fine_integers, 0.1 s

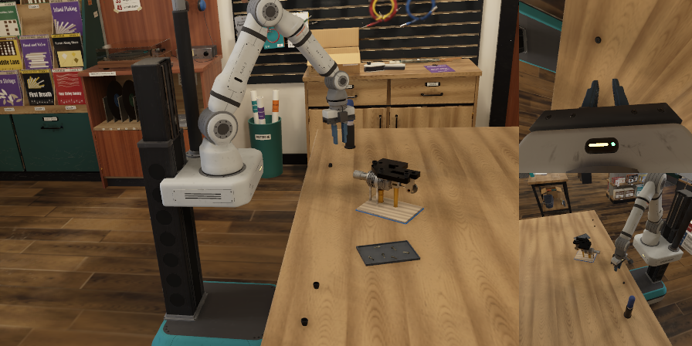R 457 230 127, 4 -6 -100, 88 47 1, 25. Base. Camera 529 -1617 758, -19 91 -38, 98 18 -7
45716,22973,12691,15777,26434,-447,2479,0,0,0

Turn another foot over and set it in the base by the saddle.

43481,25850,9200,12532,25809,-1775,2479,0,1,-2
